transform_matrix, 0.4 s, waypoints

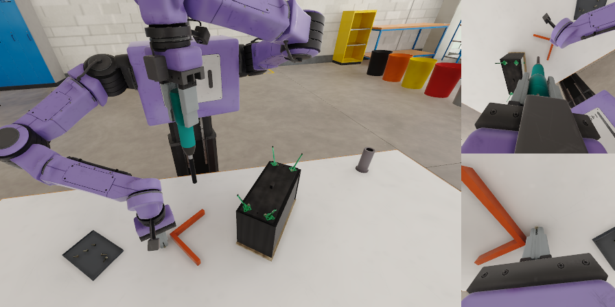R 401 -191 773, -7 -1 -100, 17 -99 -1, 2. L 433 -71 1168, 0 -1 -100, -86 -51 0, 36. Base. Camera 824 -102 1334, -79 25 -56, 33 94 -4
right matrix: 0.983 0.171 -0.070 0.401 0.171 -0.985 -0.006 -0.191 -0.070 -0.006 -0.998 0.773; gripper: 0.002
left matrix: 0.514 -0.858 0.000 0.433 -0.858 -0.514 -0.005 -0.071 0.005 0.002 -1.000 1.168; gripper: 0.036
base: 0.000 0.000 0.000

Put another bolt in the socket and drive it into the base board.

right matrix: 0.986 0.149 -0.078 0.399 0.149 -0.989 -0.007 -0.192 -0.078 -0.005 -0.997 0.798; gripper: 0.000
left matrix: 0.536 -0.844 0.000 0.430 -0.844 -0.536 -0.005 -0.077 0.004 0.003 -1.000 1.186; gripper: 0.000
